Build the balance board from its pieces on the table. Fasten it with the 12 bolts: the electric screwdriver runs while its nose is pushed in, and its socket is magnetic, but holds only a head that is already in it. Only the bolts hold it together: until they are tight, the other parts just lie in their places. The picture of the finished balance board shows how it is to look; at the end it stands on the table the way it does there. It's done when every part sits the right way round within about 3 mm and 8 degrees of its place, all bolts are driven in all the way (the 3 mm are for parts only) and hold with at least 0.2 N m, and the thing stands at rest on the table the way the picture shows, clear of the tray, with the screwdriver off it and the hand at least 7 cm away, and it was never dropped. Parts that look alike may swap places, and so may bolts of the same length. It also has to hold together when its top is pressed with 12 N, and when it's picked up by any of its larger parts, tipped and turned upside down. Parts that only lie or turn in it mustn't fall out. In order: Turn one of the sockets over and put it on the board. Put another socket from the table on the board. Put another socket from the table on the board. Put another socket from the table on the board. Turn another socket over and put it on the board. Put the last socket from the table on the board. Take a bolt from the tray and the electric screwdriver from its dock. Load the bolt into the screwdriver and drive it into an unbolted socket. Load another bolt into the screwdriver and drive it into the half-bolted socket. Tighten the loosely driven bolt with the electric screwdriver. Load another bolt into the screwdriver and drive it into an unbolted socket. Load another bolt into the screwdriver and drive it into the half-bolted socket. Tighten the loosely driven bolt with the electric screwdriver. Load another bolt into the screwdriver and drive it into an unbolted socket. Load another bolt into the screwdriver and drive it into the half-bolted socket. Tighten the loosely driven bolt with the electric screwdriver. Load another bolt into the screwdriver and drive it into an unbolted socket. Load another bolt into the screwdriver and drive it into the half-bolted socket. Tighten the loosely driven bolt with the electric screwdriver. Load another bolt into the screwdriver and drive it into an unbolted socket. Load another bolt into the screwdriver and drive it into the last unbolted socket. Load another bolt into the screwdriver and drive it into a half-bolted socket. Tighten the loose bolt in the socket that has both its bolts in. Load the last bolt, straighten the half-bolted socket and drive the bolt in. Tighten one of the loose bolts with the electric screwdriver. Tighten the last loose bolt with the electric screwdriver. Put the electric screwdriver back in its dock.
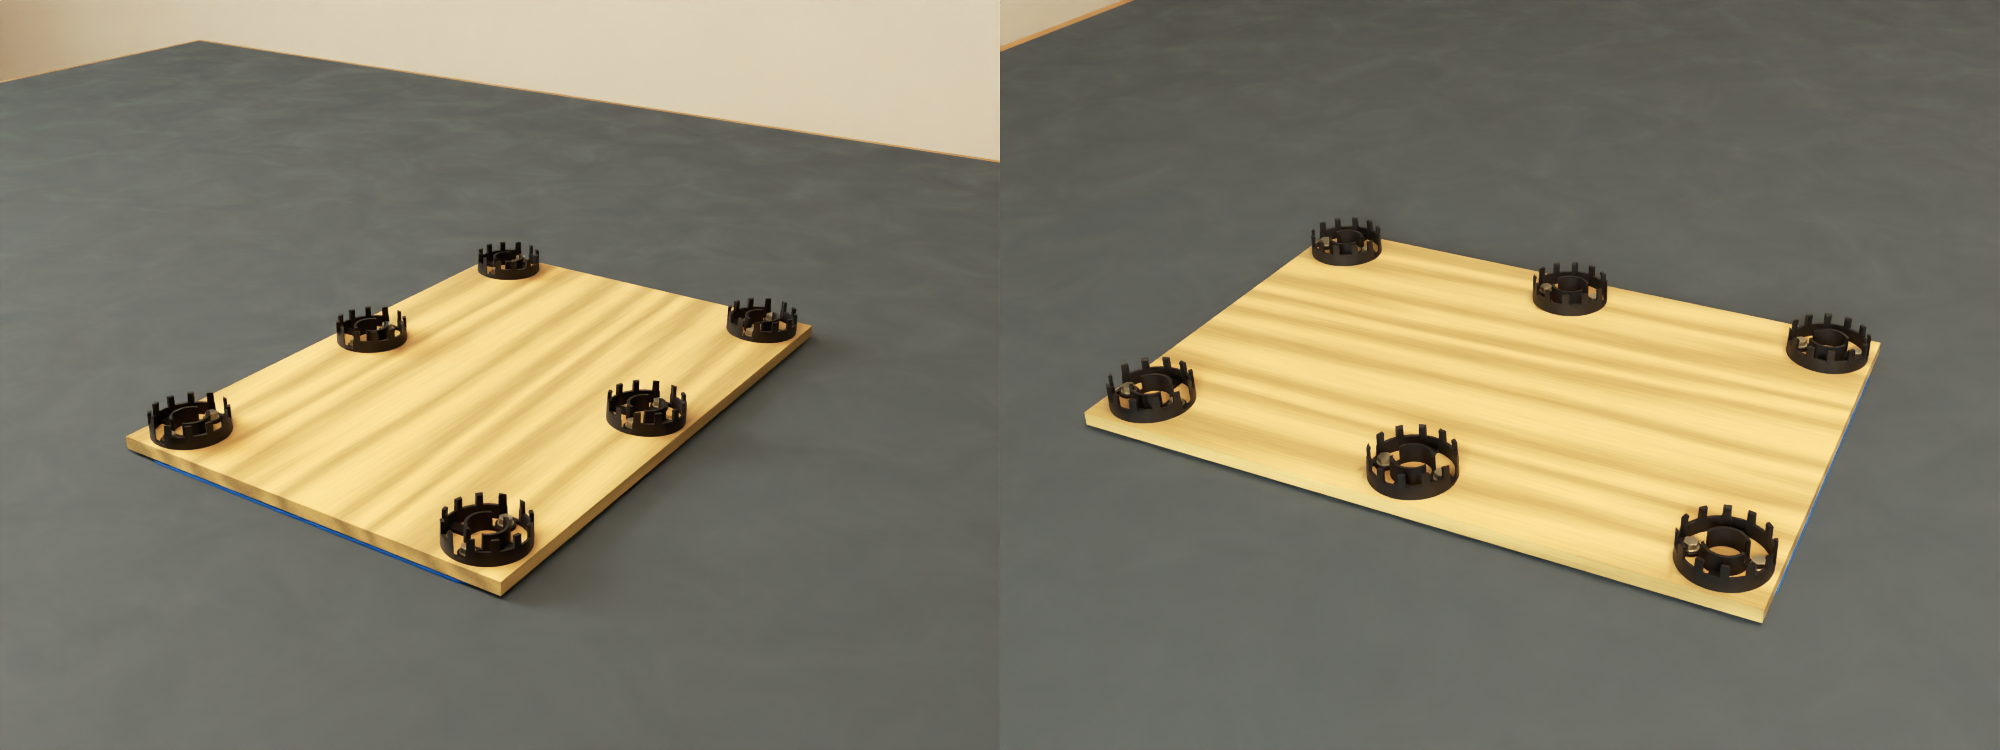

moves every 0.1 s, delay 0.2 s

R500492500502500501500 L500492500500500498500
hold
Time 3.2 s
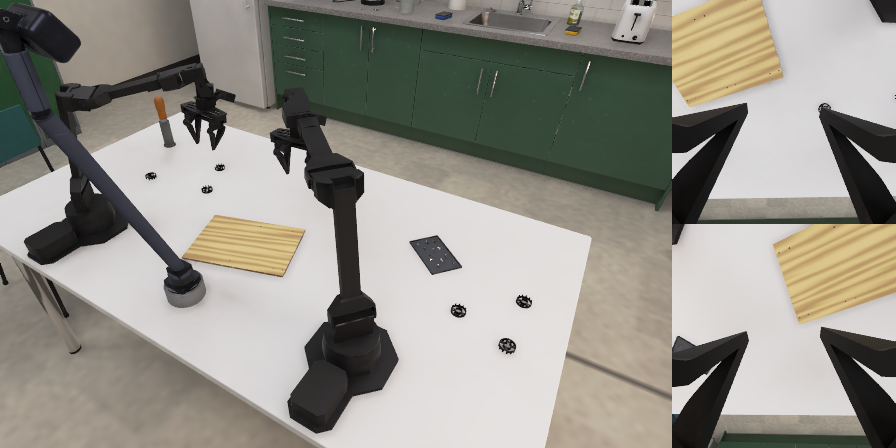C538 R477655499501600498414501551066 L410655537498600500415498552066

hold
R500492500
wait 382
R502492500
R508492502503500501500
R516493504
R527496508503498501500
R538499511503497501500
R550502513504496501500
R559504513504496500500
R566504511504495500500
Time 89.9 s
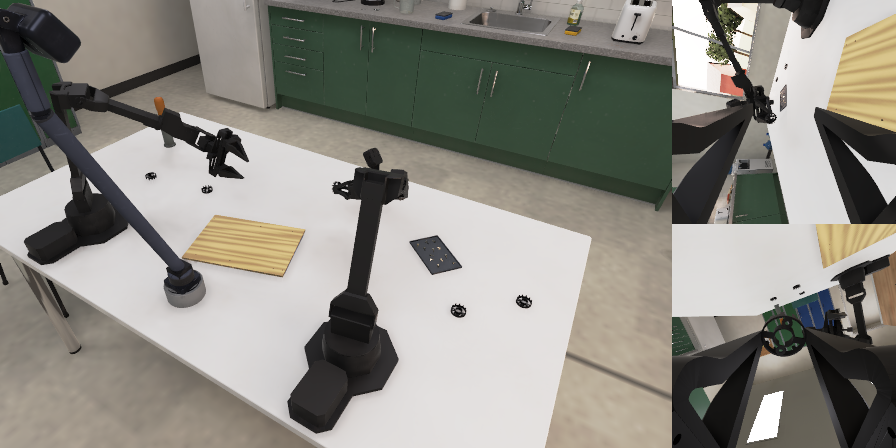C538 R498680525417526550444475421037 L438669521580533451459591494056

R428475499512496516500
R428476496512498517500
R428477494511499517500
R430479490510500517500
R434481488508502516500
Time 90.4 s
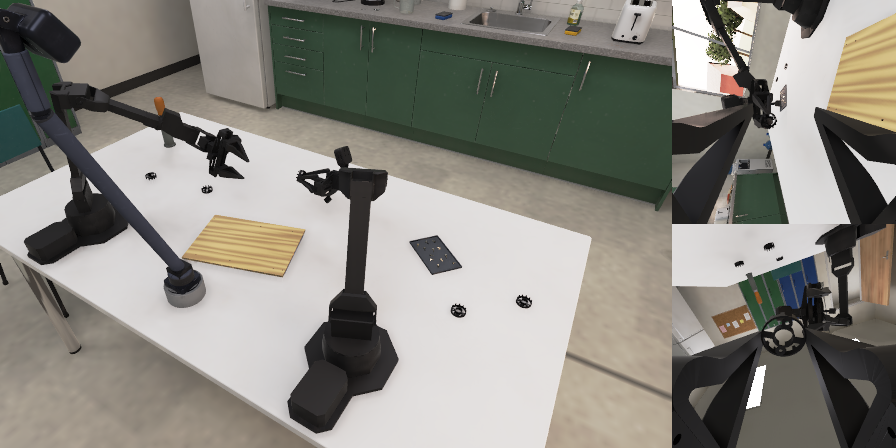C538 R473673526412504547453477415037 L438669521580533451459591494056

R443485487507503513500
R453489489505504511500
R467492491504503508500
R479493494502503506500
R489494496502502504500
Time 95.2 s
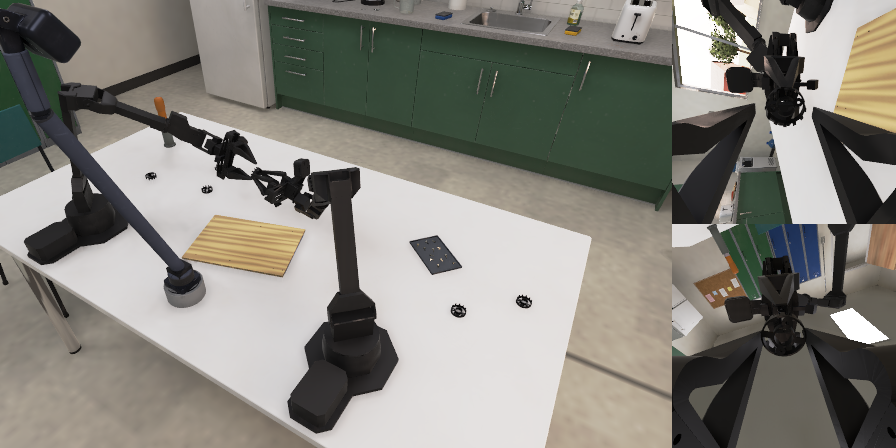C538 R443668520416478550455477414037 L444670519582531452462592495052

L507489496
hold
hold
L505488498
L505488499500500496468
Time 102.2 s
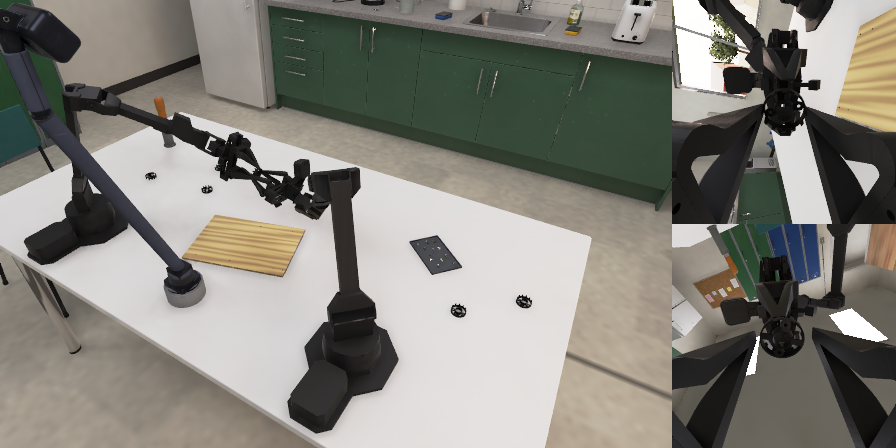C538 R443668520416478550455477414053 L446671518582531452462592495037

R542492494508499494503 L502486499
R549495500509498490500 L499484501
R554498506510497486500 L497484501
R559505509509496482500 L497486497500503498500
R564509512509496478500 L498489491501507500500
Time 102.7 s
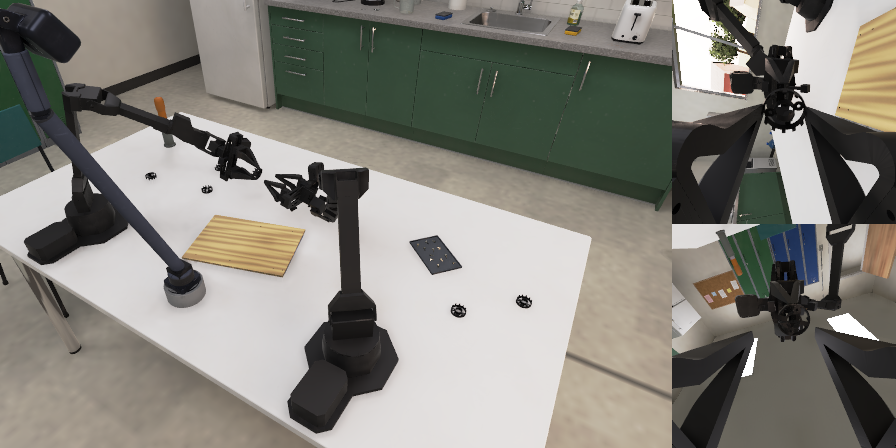C538 R455671518414482548455482413056 L446671518582531452462592495037

R568514511507497476500 L498491484502511503500
R572516509505498475500 L499493479504515504500
R575517506504499475500 L500500473505517507500
R577518503503500476500 L500506469507519509500
R576518501502501476500 L500509470509519512500
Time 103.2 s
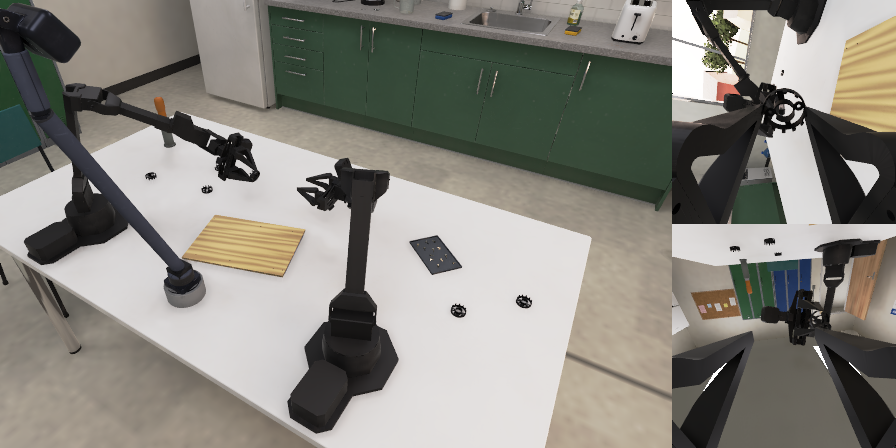C538 R479678520410504543457501410056 L444672515576536445457590500037

R575517499500501477500 L499512474511518513500
R573516497499501477500 L499514480512516513500
R573515494498502478500 L499515485514514514500
R575514491498503478500 L499516491515512514500
R577512489497503478500 L499515495517510514500
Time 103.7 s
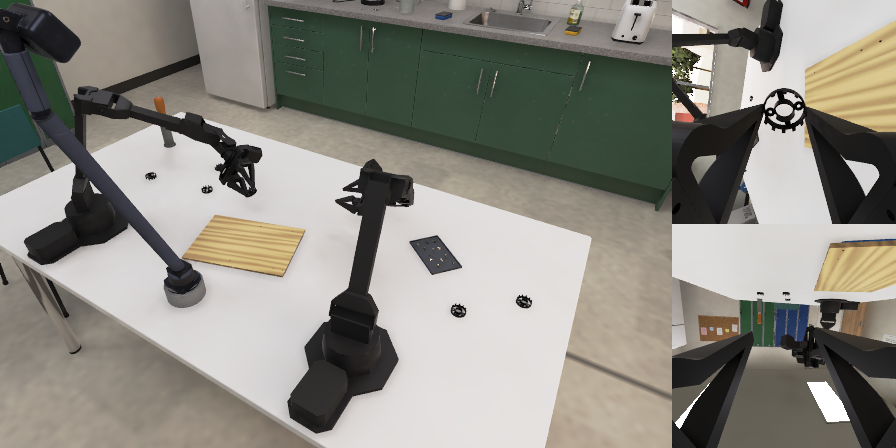C538 R510688519417535543460515410056 L443680504550557435441578522037

R578511485497503479500 L500515501518508513500
R576510482496504479500 L501513506519505513500
R575510477495504480500 L502511510520503512500
R573509474495504480500 L503508513521501511500
R573506471494505481500 L504506516522500510500
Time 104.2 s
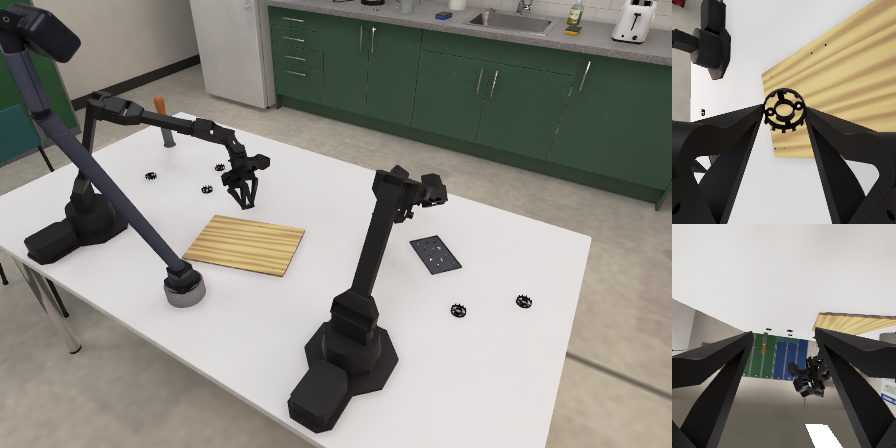C538 R536695513429556542462520410056 L441689504529577444430557543037

R573505469494505481500 L506504519522498509500
R573504468493505481500 L507503521522497508500
R572503466493505481500 L509501523523495506500
R572502465492506482500 L511498524523494504500
R571500463492506482500 L512495523523493503500
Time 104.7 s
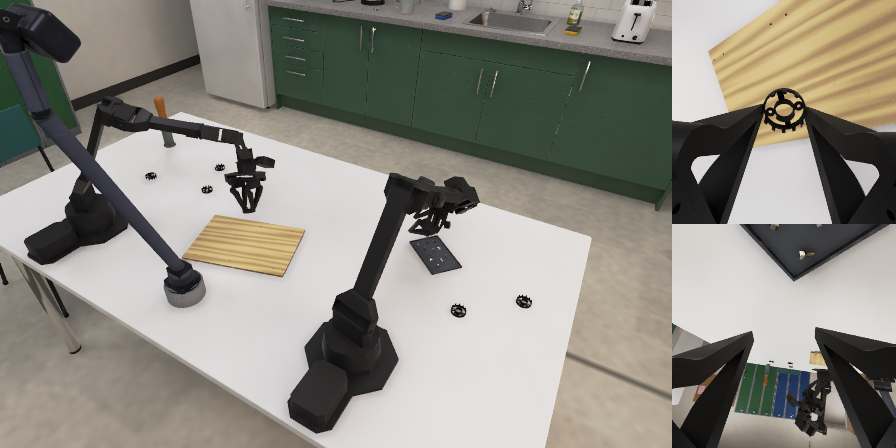C538 R565701500449578538462520409056 L441696512513595472420527554037

R570497461492506482500 L512495521520493501500
R568495459491506483500 L511497517517494500500
R565493456491507483500 L509500512513495499500
R563493453490507484500 L507502508509497498500
R561493450490507484500 L505503503506499498500
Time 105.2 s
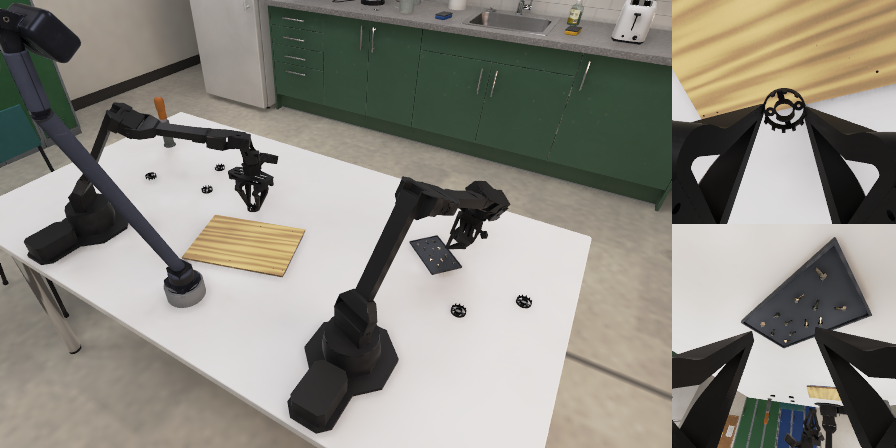C538 R588703486468590530461517410056 L443699520508600498415508551037

R561492447490507484500 L503503500503500498500
R560490444489507484500 L501502499
R558487442489507485500
R555486442489507485500
R550488445489507486500
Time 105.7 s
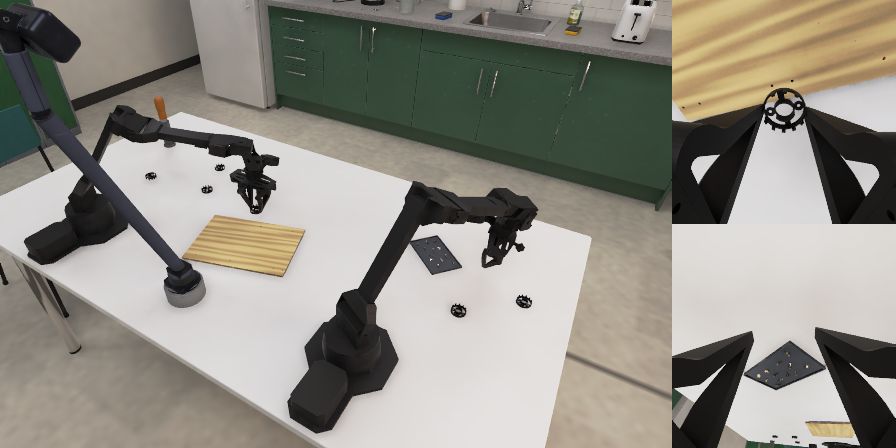C538 R611703463490598516456510411056 L444702522507600506413503550037

R539495451490506489500
R528502460492505492500
R520507472495503494500
R514510482
R508510490
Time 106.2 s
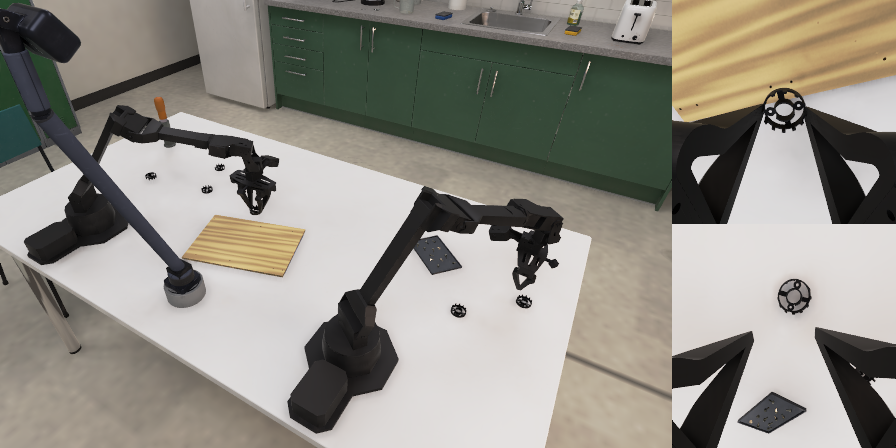C538 R626704444503600502450503413056 L444703522507600506413503550037

R504507495499501498500
hold
hold
hold
hold
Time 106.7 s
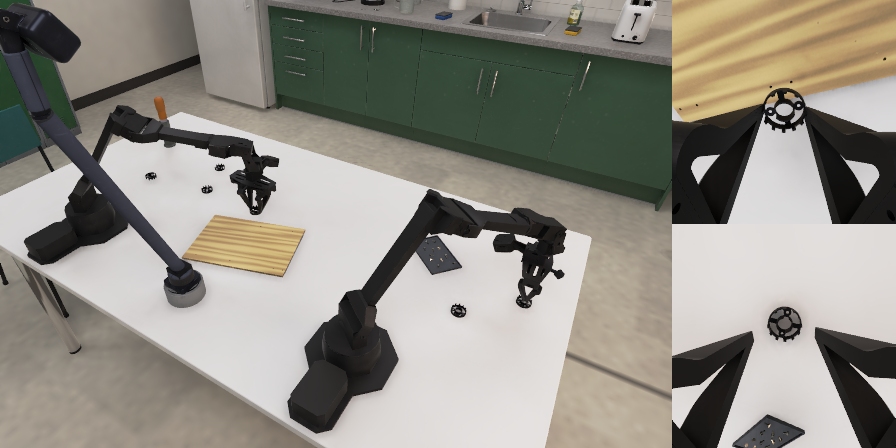C538 R628708440505600500449502414056 L444703522507600506413503550037

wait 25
R501496501 L502495498
R501498501501500499500 L502497498
R500501501501500499503 L502501497
R500505502 L501506496499500499500
R500509503501499499495 L501510494
R500511504 L501512493
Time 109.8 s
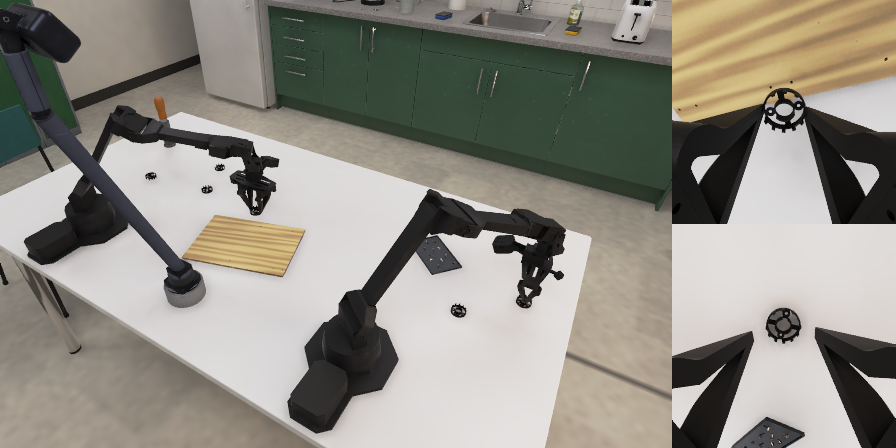C538 R628709440505600500449502414057 L444703522507600506413503550037

R499511505501498499500 L502512492499499499500
R500509505 L502511492
R500506505 L501509493
L501505494
R500499504 L501502495
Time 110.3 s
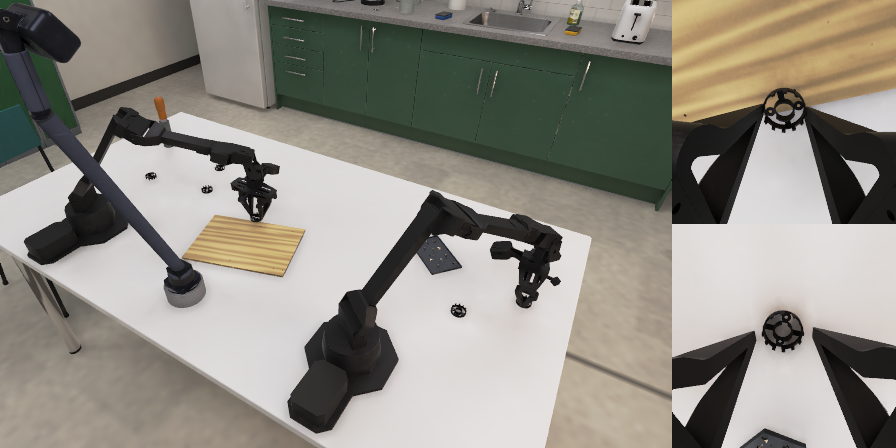C538 R628714440505600500450503414052 L444709521507600505413503549037

R500498503501499499503
hold
R501496503500499499496
R501496503500499499465
hold
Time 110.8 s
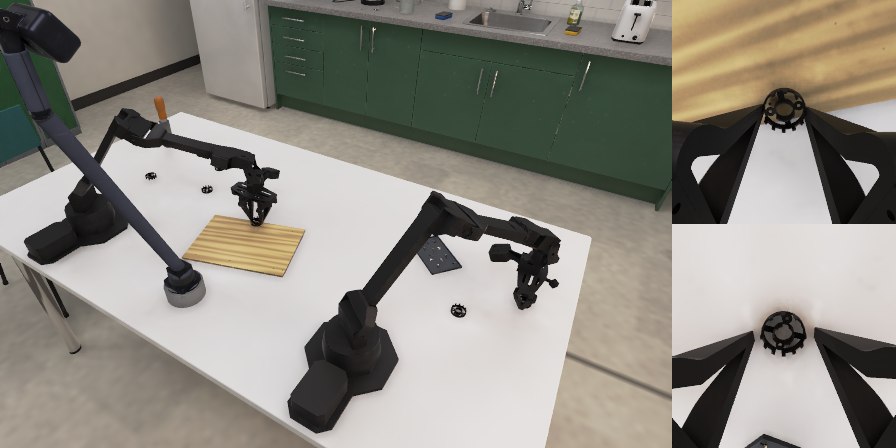C538 R628716441505600501450503414055 L444712520507600505413503549037

hold
hold
R502495504501499499490
R502495504501499499490
R502495504501499499490
hold
hold
R502495503
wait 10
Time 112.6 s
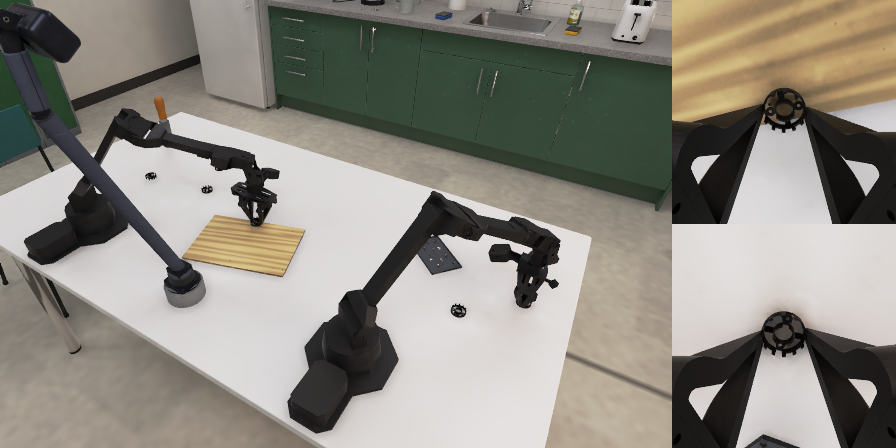C538 R627716441505600500450503413037 L443712520506600505413503549037

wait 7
L502495496
L502496495
L502497494
L502498493
L502499494
L502499496
hold
L502497499
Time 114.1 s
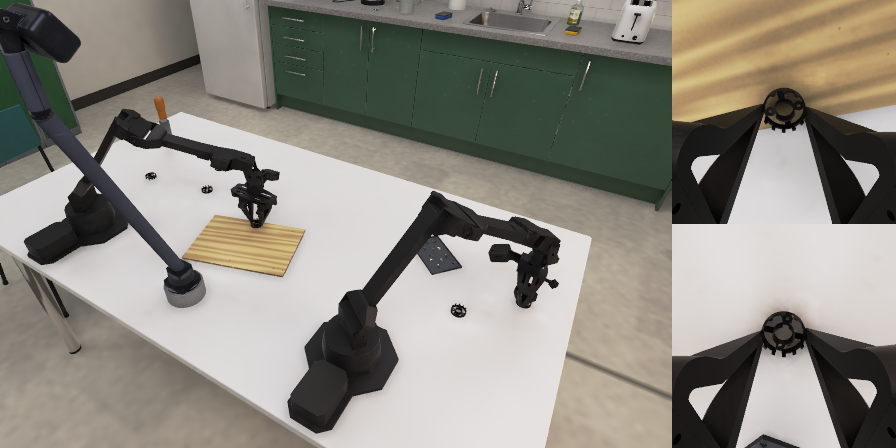C538 R627716441505600500450503413037 L444713519507600505413503549037

hold
L502496499
hold
hold
hold
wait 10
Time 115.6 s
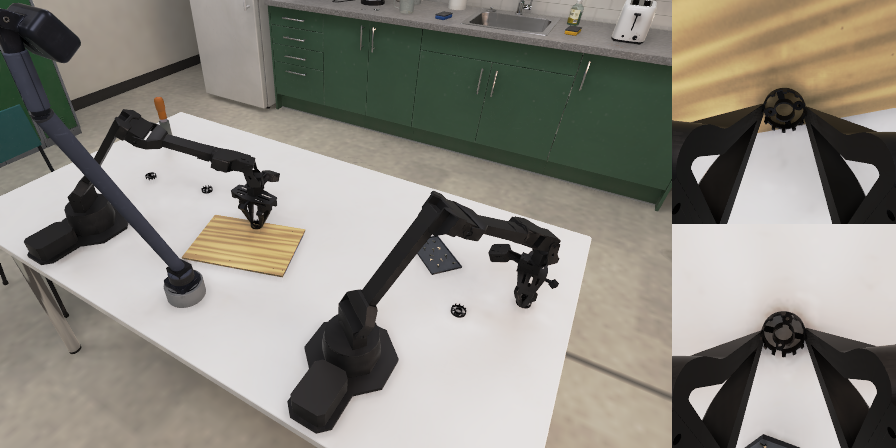C538 R627716441505600500450503413037 L444714519506600505413503549037

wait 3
L502495499500500499514
L502495499500500499505
hold
hold
L503494499500500498508
hold
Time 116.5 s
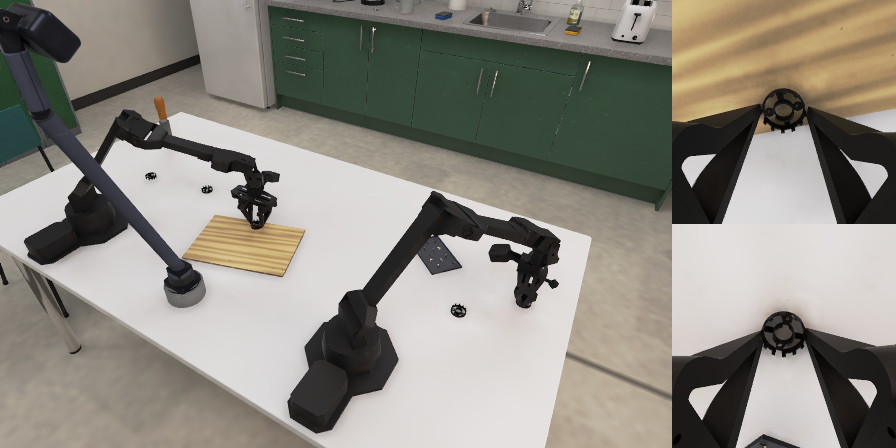C538 R627716441505600500450503413037 L443714519506600505413503549042

hold
hold
hold
hold
hold
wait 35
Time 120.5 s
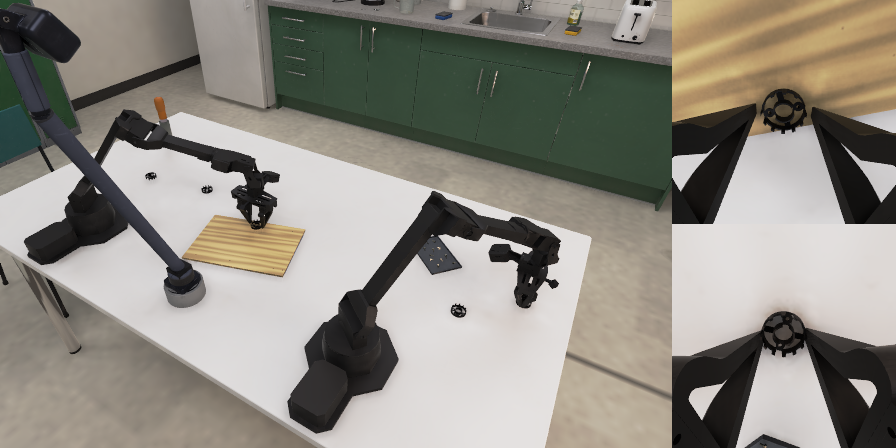C538 R627716441505600501450503413037 L443715519506600505413503549050

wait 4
R502492503 L504490499
R504483504501499497500 L507480499500500496500
R505474505502499495500 L510469500500500494503
R504468510 L510461503
R502462516 L508456508500502494500
R498460527502498495500 L500454518500505495500
R494460538503497495500 L492456530501508496503
R488465551503496495500 L485460543502512497500
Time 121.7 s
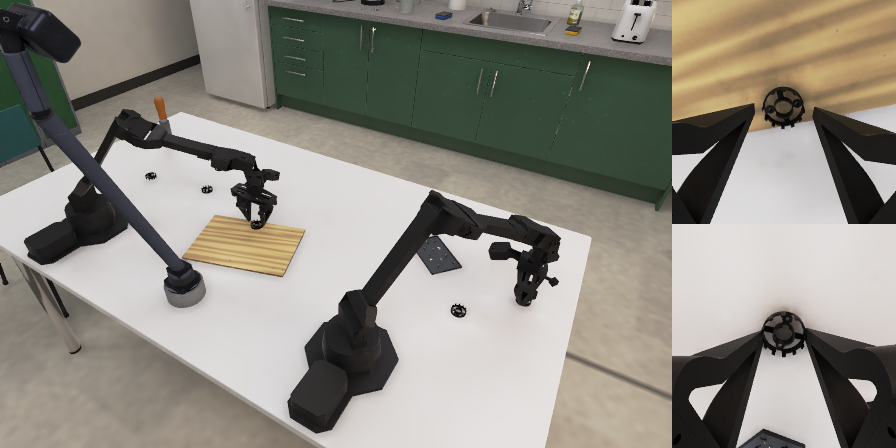C538 R627714441504600500450503413037 L443712519506600505413502550053

R481470560503495495500 L476465553502515498500
R474473565503494495500 L470470560503518499500
R469473568504493496500 L465472563503519499500
R466472568504492496500 L462476562503520499500
R464472568504493496500 L459480560503520499500
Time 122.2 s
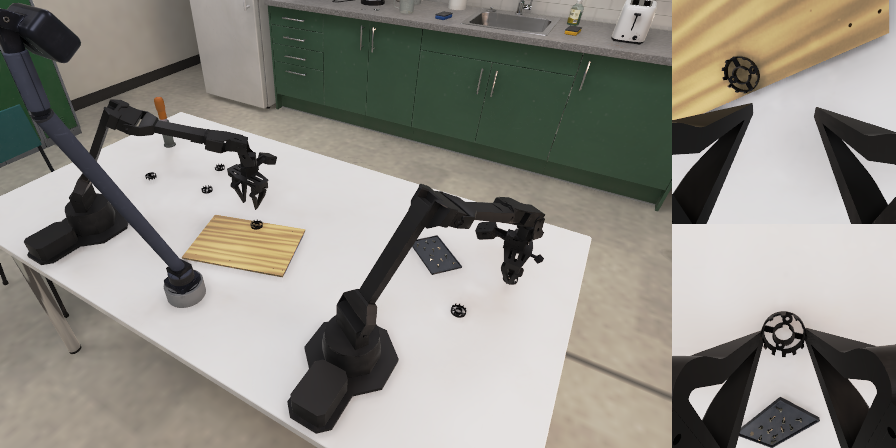C538 R620708458504600501454503411037 L436703533505600506424500565056

R461473565504493496500 L455483555503521499500
R457474563505493496500 L451485552503521499500
R454474559505493497500 L446485547503522499500
R451473556505493497500 L443487543503522500500
R447473554505493497500 L443490538503521500500
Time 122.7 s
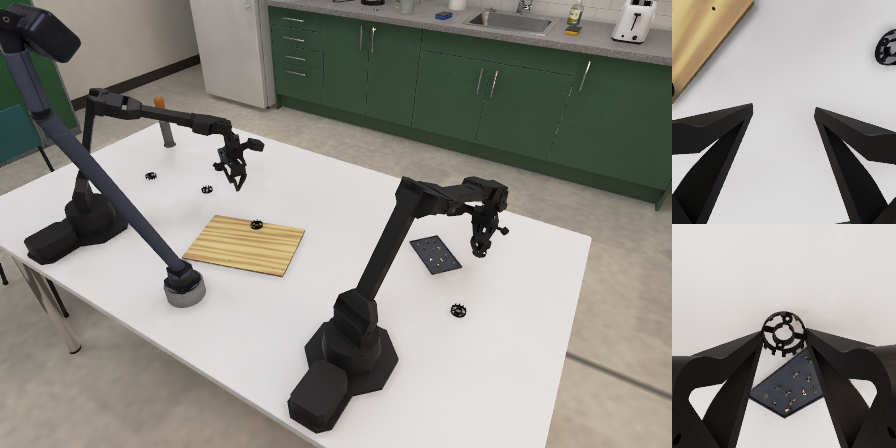C538 R604706482504600502463504407037 L419701556504600507447496585056

R443474552505493497500 L447494533503519500500
R440475549505493497500 L455499526502517500500
R438476545505493498500 L465504520502513499500
R437477541505493498500 L476511513501509500500
R437479538505493498500 L485515507500506500500
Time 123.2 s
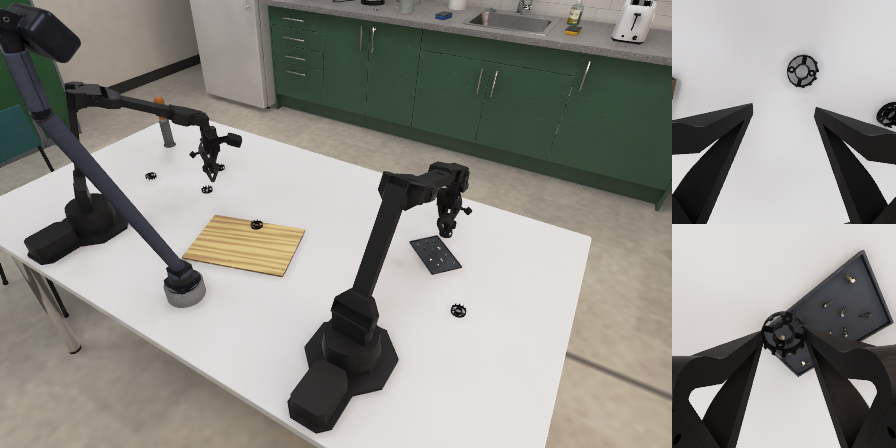C538 R580704502503600504472505404037 L396702571502600508476493597056

R435478535505493499500 L493513504
R433478531504493499500 L497510502
R431478528504493499500
R429477525505493499500
R428475523505493500500
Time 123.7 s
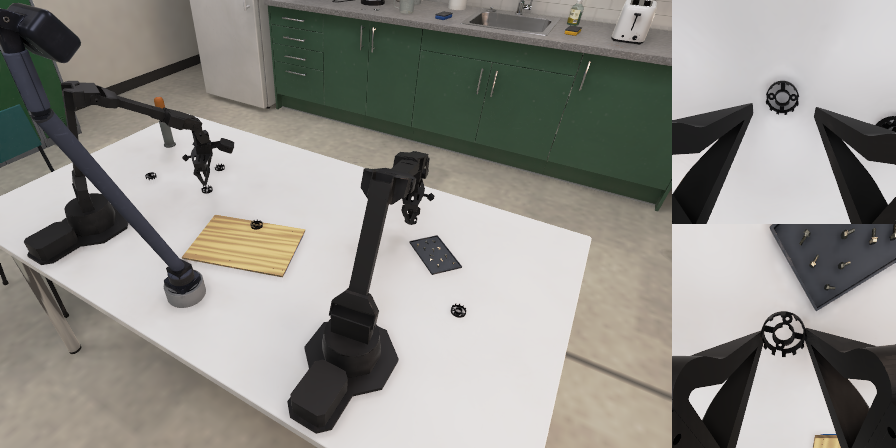C538 R554703515502600505481505402037 L391708573501600507483493598056

R427473520506493500500
R426474516505493500500
R424473514506493500500
R424474510505493501500
R425475507506493501500
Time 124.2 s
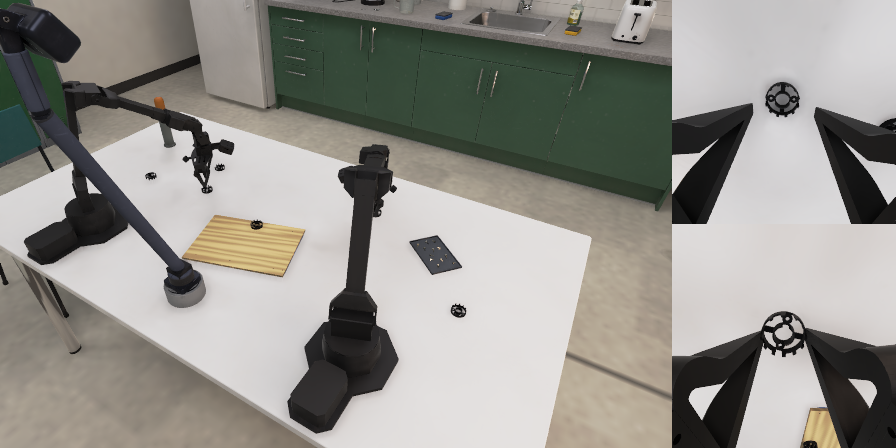C538 R526701521501600505489505401037 L391708573502600507483493598056

R426474502506493501500
R427473499506493501500
R427474494505493502500
R429479490504493502500
R436490487502494501500
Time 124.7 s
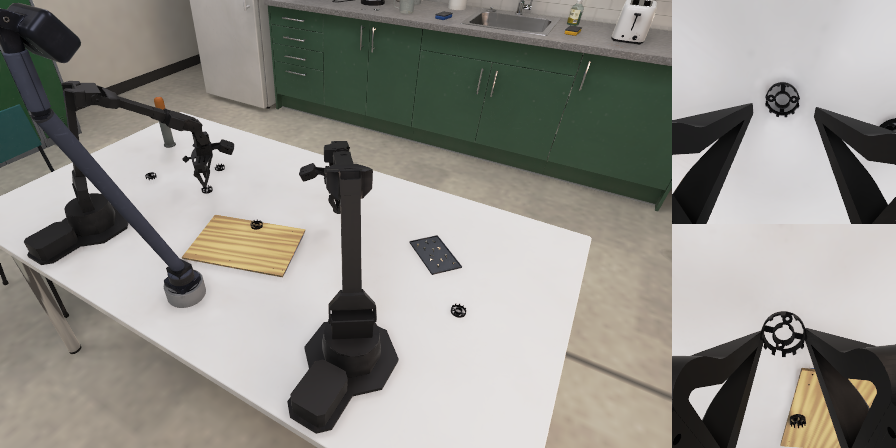C538 R498699521499600506499506400037 L391708573501600507483493598056

R445501485501495501500
R458506486500496500500
R470507490
R482506494
R490504497
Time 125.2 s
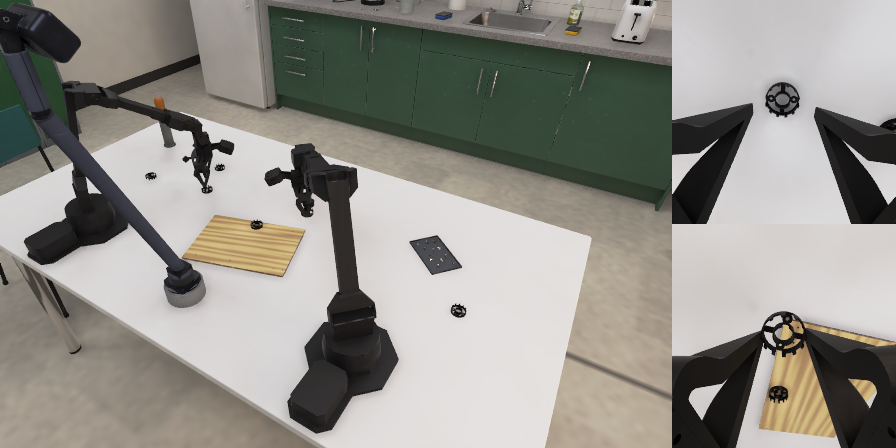C538 R477700516498600505506505400037 L391708573501600507483493598056

R495501499
hold
hold
hold
hold
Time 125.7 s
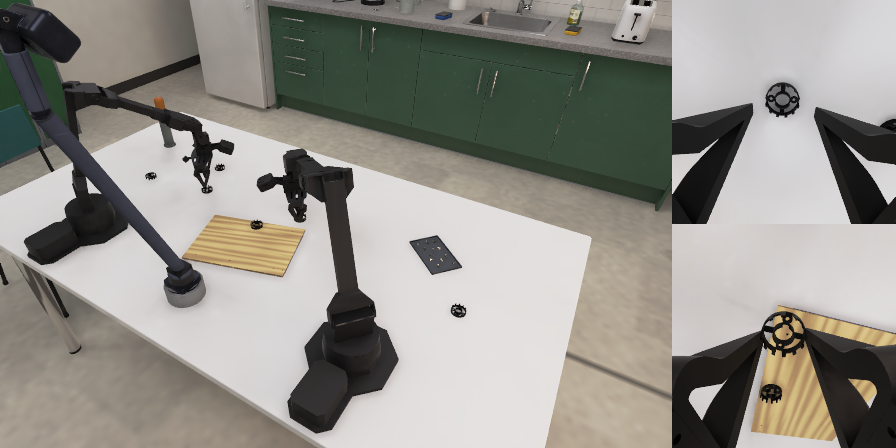C538 R473703515499600504507505400037 L391708573501600507483493598056

hold
hold
hold
hold
hold
hold
hold
hold
R497496501
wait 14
L501498502
R497497501 L500500501
R497499501 L500503501500499499503
R496504500 L500507500
R496509499 L501511499500499499495
R494513498 L502514498
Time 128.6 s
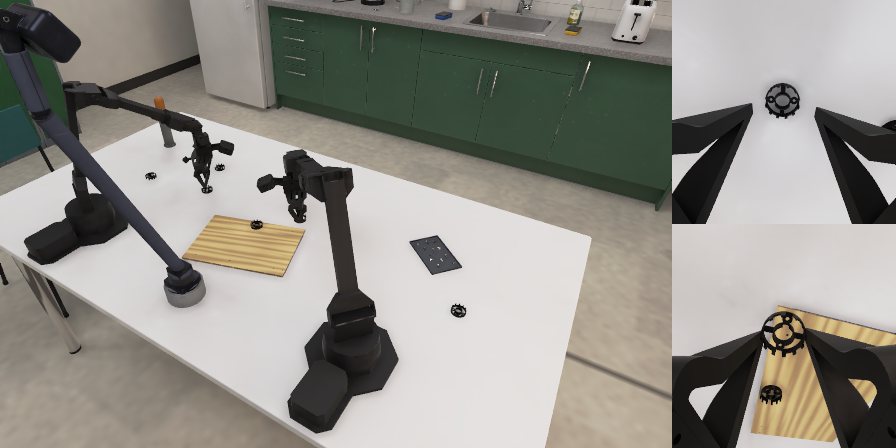C538 R473703515499600505507505400037 L391709573502600507483493598059

R493515497502499500500 L503514498500500498497
R493514497 L503512498
R493511498 L504509498
R494507499 L503506498
R494503499
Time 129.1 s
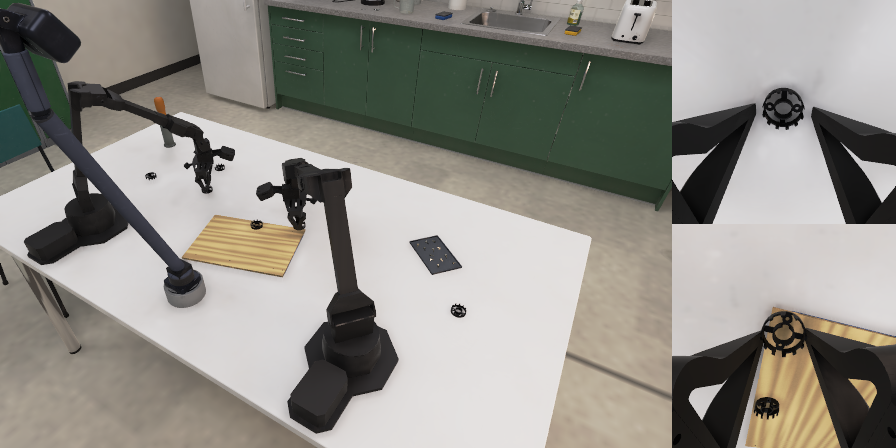C538 R472710514499600505507505400037 L391715573502600507483494598051

hold
L502499499
hold
R497496501 L502499499500500500469
hold
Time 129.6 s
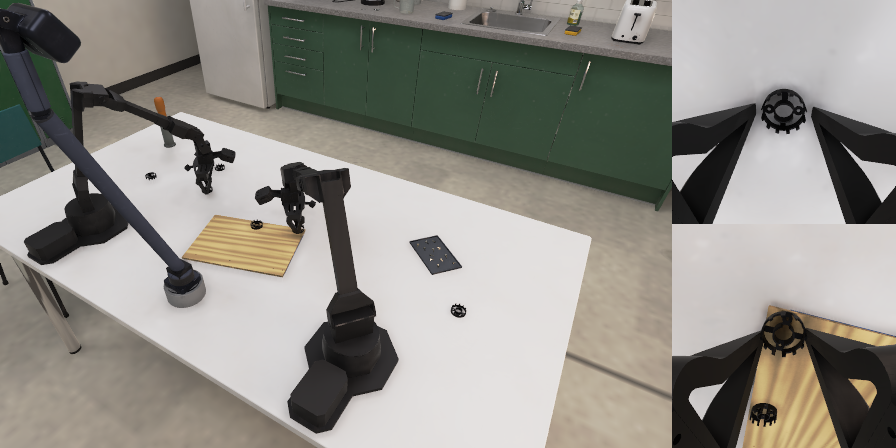C538 R471712513499600505507505400037 L391716573502600507483494598051

L502498499
hold
hold
hold
hold
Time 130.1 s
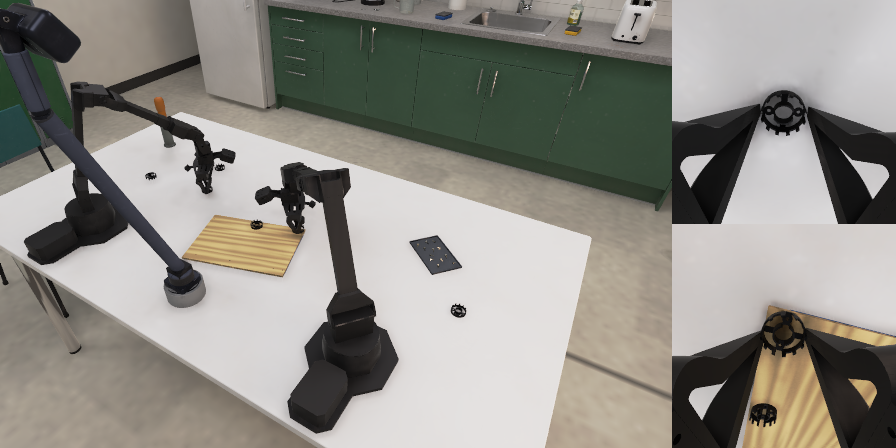C538 R471712513499600505507505400037 L391717573502600507483494598039

hold
L503497499500500499490
L503497499500500499490
L503497499500500499490
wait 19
R496497500
R495500499
R495501499
R496501499
R497500500
R498499501
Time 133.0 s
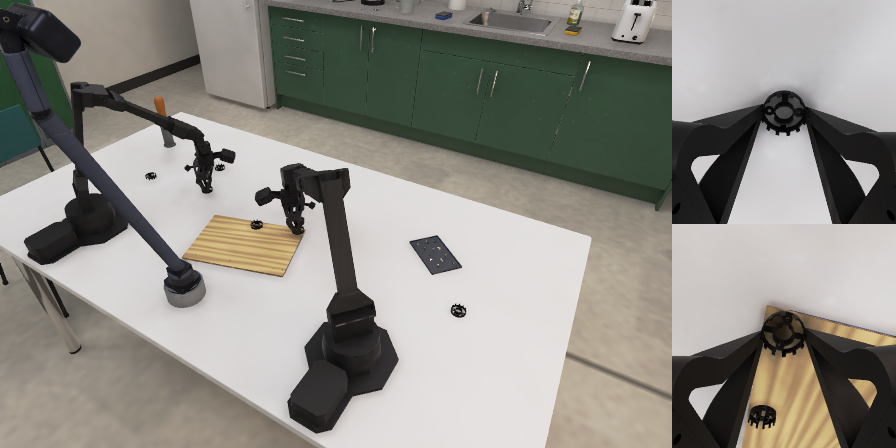C538 R470713513499600505507505400037 L391717573502600507483494598037

hold
R498498501
hold
hold
hold
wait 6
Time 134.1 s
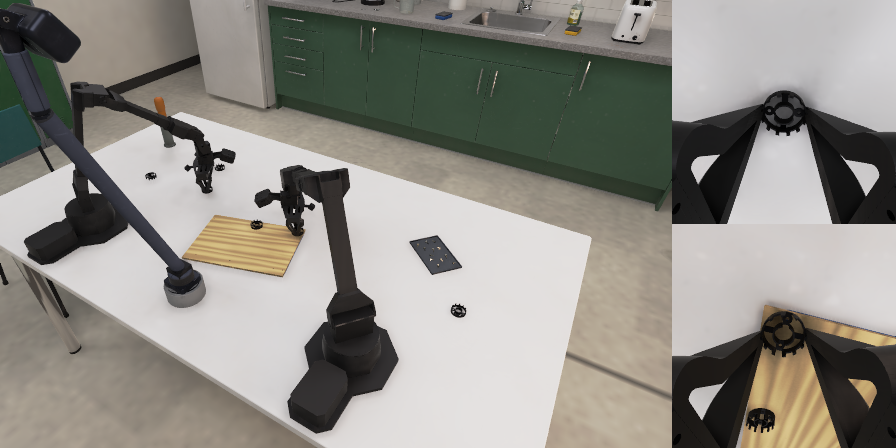C538 R470714513499600505507505400037 L391717573502600507483494598037

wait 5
R498497501501500500514
R498497501501500500505
hold
hold
R498497501501500501508
hold
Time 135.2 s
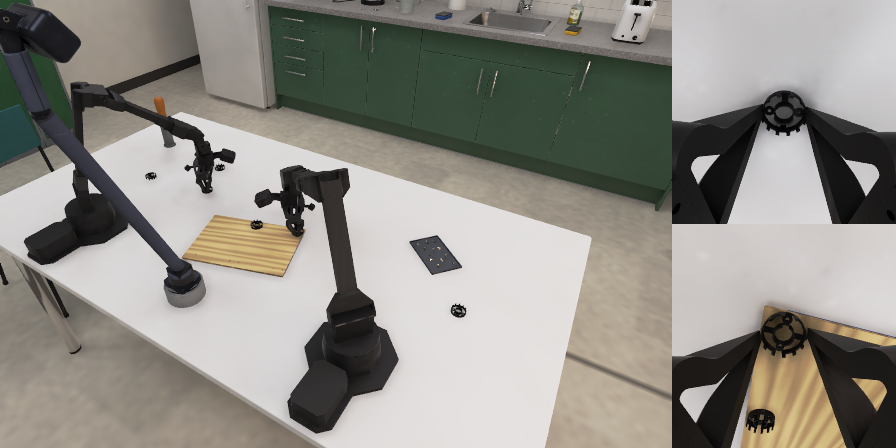C538 R470714513499600505508505400042 L391717573502600507483494598037

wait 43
R497492500501500501500 L504494500501500498500
R496482504503500502500 L507487502502500497500
R497473507505500502503 L509480502502499496500
R502466509505501502500 L511474501502498496500
R510460510505502502503 L514468499502495495500
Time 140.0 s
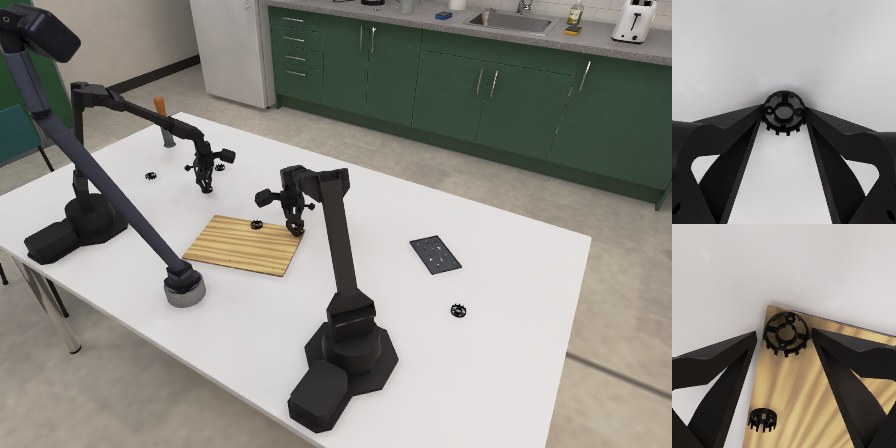C538 R470714513499600506507506400050 L391716573502600507483494598037

R522460509504503501500 L517464494502491495500
R537464508504505501500 L520465488502487494500
R549468508504508501500 L523468482501483494500
R559473507504509501500 L525473478501481493500
R567477505503510500500 L526476475501479493500
